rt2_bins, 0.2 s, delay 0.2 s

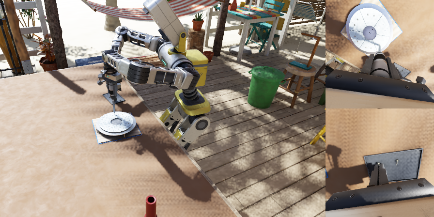R 388 -171 20, 0 2 -100, 42 -91 -2, 2. L 412 35 186, 0 0 -100, 62 -79 0, 33. Base. Camera 498 1232 873, -25 -79 -55, -96 28 4

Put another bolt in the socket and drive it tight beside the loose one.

0 128 137 134 159 123 154 254 120 118 144 128 128 128 201 128 128 128
